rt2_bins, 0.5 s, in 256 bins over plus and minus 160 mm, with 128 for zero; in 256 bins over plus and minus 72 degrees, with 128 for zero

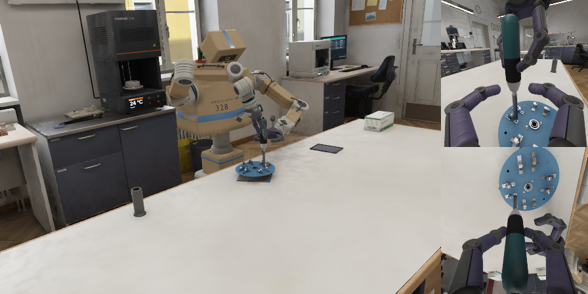R 475 -140 198, 12 34 -93, -94 35 1, 24, tips 0 -19 145, 0 21 146. L 461 -114 163, 42 -91 1, -91 -42 0, 44, tips 0 30 130, 0 -30 131. Base. Camera 1536 -1216 643, -75 59 -31, 63 77 -7

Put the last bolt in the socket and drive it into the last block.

0 128 128 127 128 128 128 237 128 127 130 128 128 128 128 128 128 128 128 128 166 128 128 128 128 128 128 128 128 128
